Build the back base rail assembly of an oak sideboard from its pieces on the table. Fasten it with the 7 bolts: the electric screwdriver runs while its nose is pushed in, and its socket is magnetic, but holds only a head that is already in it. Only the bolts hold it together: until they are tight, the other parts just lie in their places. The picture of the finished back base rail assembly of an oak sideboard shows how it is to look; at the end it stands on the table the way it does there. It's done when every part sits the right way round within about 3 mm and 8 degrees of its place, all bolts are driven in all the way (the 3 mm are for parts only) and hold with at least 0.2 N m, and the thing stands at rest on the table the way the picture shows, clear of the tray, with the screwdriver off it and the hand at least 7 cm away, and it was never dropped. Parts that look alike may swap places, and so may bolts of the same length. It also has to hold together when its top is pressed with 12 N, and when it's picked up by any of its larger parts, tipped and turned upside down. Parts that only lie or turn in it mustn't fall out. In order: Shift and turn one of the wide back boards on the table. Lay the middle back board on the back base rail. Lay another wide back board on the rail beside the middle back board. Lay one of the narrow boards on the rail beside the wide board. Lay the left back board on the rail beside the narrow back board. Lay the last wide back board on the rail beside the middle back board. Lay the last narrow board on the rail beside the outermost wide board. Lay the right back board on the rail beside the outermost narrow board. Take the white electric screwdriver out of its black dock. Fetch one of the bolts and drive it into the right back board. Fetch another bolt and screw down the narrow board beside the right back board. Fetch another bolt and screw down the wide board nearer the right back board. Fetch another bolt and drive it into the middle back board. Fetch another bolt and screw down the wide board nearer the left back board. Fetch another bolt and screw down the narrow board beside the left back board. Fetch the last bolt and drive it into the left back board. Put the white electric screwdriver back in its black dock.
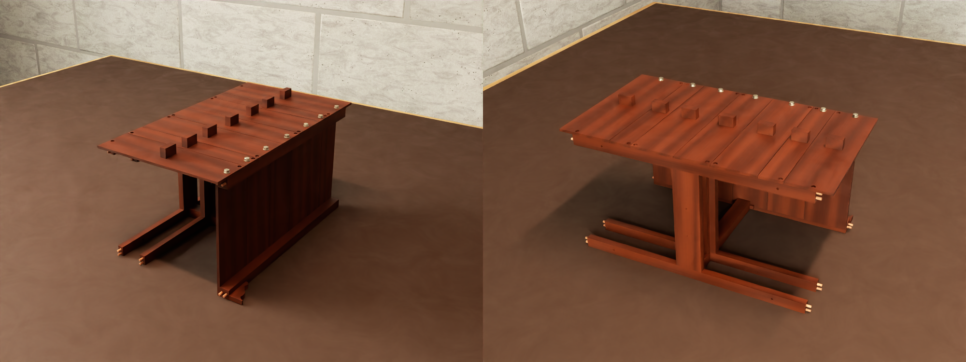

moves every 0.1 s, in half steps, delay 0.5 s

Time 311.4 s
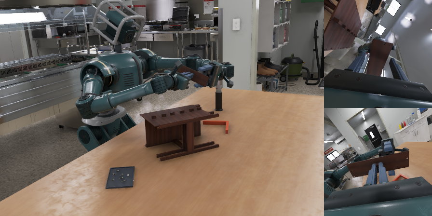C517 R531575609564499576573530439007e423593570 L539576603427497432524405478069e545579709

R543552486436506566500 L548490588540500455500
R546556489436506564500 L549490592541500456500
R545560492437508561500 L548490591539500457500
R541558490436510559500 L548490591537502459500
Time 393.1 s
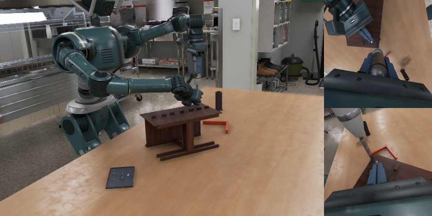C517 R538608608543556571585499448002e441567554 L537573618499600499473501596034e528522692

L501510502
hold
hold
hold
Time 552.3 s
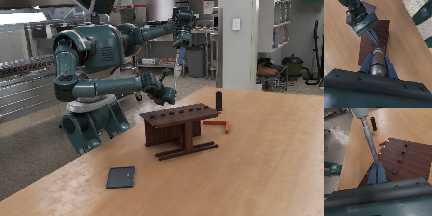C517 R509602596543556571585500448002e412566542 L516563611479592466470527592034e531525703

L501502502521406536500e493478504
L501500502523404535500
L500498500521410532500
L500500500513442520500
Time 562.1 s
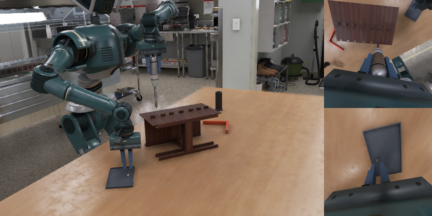C517 R462643529500600499400500494012e395557537 L490568598501600499403501476034e511506671

hold
hold
hold
hold
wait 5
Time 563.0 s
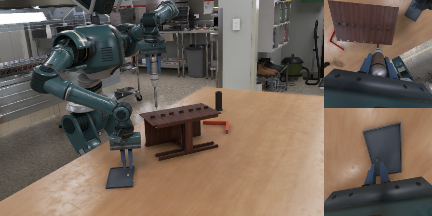C517 R462643529500600499400500494012e395557537 L490568598501600499403501476034e511506671

hold
hold
hold
hold
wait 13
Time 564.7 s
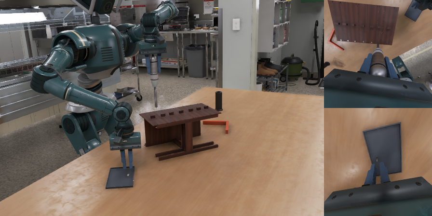C517 R462643529500600499400500494012e395557537 L490568598501600499403501476034e511506671

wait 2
R500504500500502500500
R500512500500506500500 L499500498
R499520498500506500500 L498502497
R501528497500504500500 L498504497
R502526499 L499504498
R500518500497502499500 L498504501
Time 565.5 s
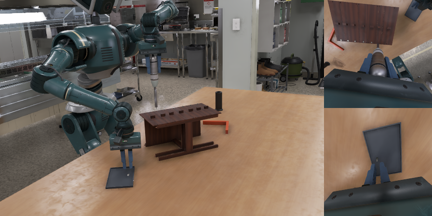C517 R462643529500600499400500494012e395557537 L490568598501600499403501476034e511506671

R501510502499502498488 L498502501
R501504502500500500500 L500502500
hold
L502502499
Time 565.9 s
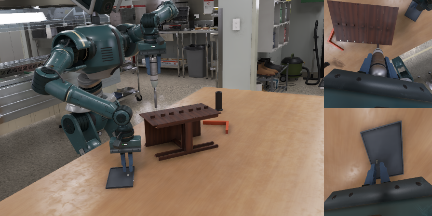C517 R462647528500600499400500497012e396558538 L490569597501600499403501476034e511506670

hold
L500500500
hold
hold
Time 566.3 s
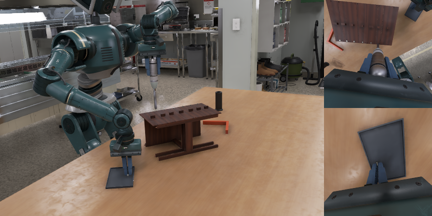C517 R462650528500600498400500499003e397559538 L489570597501600499403501476034e511507670

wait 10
R500500500
R500490500
R500474500 L500500500
R501448502502496499500 L498504501
R504426507503488498500 L498510501
R510414519508474494500 L498512501
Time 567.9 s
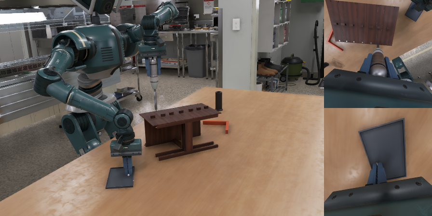C517 R463650528500600498400500498002e397559538 L490571597501600499403501476034e511507670

R513412534512458490500 L499510498
R519418543516442485500e480472499 L499510498
R523426549518432481500
R527434552518430476500 L500508500
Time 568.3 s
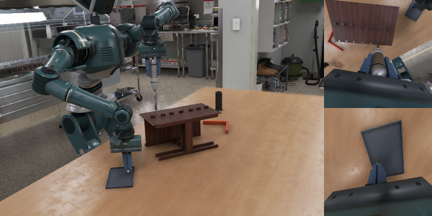C517 R463646529500600498400500498002e395557538 L490571597501600499403501476034e511507670

R529438555515428471500
R529442558512428468500
R527446563511430466500 L501506497
R528450568509430463500 L501508497
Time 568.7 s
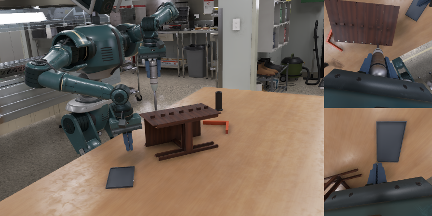C517 R465628534506600505404507474002e390551537 L489573597501600499403501476034e511507670

R529456569507432460500 L499508498
R530460571506432455500
R530462574504432452500 L500508500
R530468571501436447500e504504499 L500508500
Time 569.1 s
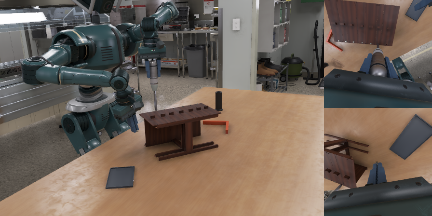C517 R470613545517596523433528431002e388549537 L489573597501600499403501476034e511507670

R530474571500436442500
R530484567500436438500
R529494565498438435500
R527512556495446434500
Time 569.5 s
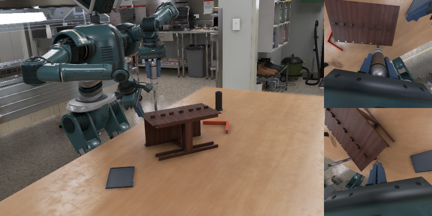C517 R477603560527588540486545412002e388549537 L489573597501600500403501476034e511507669

R524528547494454440500 L500508500
R516542532496470457500 L500510500
R508548516497486478500 L499510498
R503540505498494489500
